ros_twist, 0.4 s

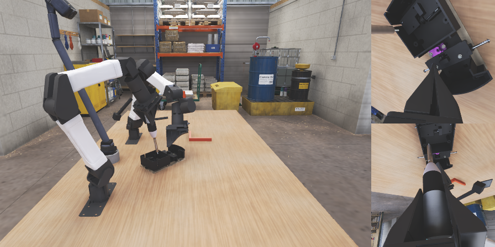R 219 -113 226, 35 41 -84, -77 64 -1, 36. L 289 -11 84, 0 -42 -91, 8 91 -41, 0. Camera 368 -1014 498, 0 96 -30, 100 -1 -1

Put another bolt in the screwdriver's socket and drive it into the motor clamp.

right_twist: {linear: {x: 0.004, y: 0.005, z: -0.050}, angular: {x: 0.00, y: 0.01, z: 0.00}}
right_gripper: {position: 0.026}
left_twist: {linear: {x: 0.009, y: 0.006, z: -0.035}, angular: {x: -0.02, y: 0.01, z: 0.03}}
left_gripper: {position: 0.000}
